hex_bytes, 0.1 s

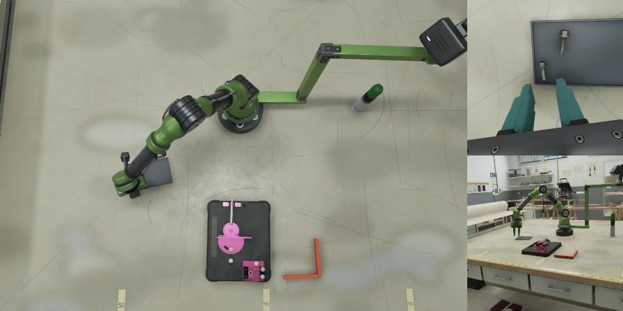R -336 1314 128, -11 99 1, 92 10 38, 32. Camera 1364, 1 98 18, 100 -1 0

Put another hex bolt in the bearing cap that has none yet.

8847FD80681B815852A87
